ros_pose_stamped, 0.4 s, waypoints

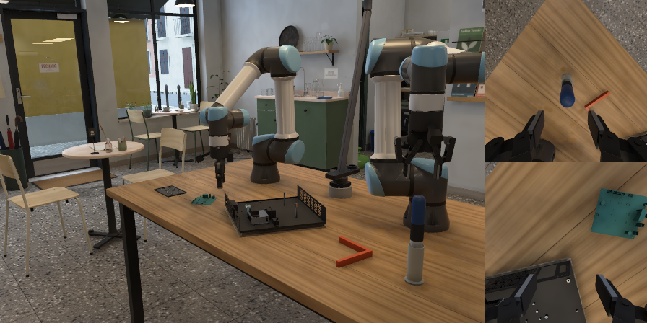R 478 -216 115, 1 1 -100, -66 -75 -1, 78. L 453 601 300, 0 0 -100, 68 -73 0, 60. Camera 1423 1109 567, -61 -76 -22, -78 63 -3
right_pose: {position: {x: 0.4784, y: -0.2156, z: 0.1152}, orientation: {x: -0.935, y: 0.354, z: 0.000, w: 0.006}}
right_gripper: {position: 0.0782}
left_pose: {position: {x: 0.4528, y: 0.6007, z: 0.2996}, orientation: {x: -0.931, y: -0.364, z: 0.000, w: 0.000}}
left_gripper: {position: 0.0600}

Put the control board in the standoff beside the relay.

right_pose: {position: {x: 0.4672, y: -0.3511, z: 0.1210}, orientation: {x: -0.906, y: 0.424, z: 0.001, w: 0.000}}
right_gripper: {position: 0.0847}
left_pose: {position: {x: 0.4527, y: 0.6007, z: 0.2997}, orientation: {x: -0.931, y: -0.364, z: 0.000, w: 0.001}}
